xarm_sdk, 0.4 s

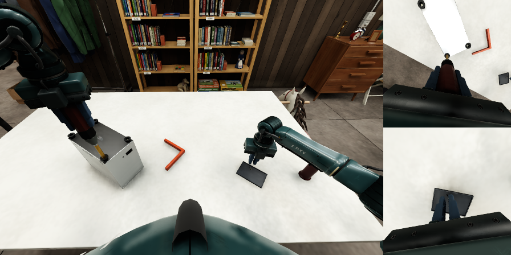R 484 -274 48, 0 0 -100, -22 -98 0, 9. L 401 285 350, 0 1 -100, 33 -94 0, 34. Base. Camera 111 -1 605, 73 -1 -68, -1 -100 0
right.set_servo_cartesian([484.2, -273.7, 48.5, -180.0, 0.0, -12.6])
right.set_gripper_position(68)
left.set_servo_cartesian([401.5, 284.5, 350.1, -179.7, -0.3, 19.4])
left.set_gripper_position(260)
base.move(0.0, 0.0, 0.0)

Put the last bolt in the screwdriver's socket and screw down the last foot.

right.set_servo_cartesian([485.5, -273.5, 49.3, -179.9, -0.1, -12.7])
right.set_gripper_position(73)
left.set_servo_cartesian([401.9, 284.5, 345.2, -179.8, 0.0, 19.3])
left.set_gripper_position(0)
